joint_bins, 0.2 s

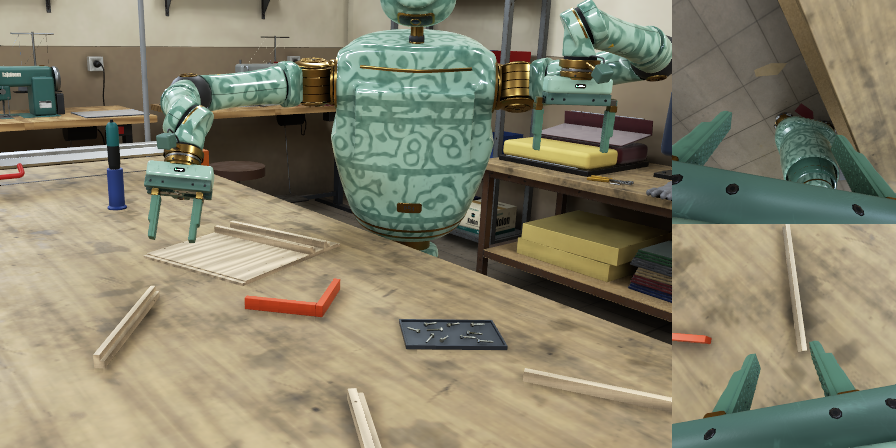R joints 97 57 -88 78 -125 64 0, 697 -409 109, 56 0 -83, 14 -99 9, 55. L joints 128 55 -96 104 -116 123 7, 501 279 252, 0 -1 -100, 0 -100 1, 110. Torso joints 209. Base. Camera 1797 -40 439, -96 -8 -26, -9 100 2

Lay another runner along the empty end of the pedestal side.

121 129 137 111 142 115 126 130 128 128 128 128 128 128 128 255 128 128 128 128
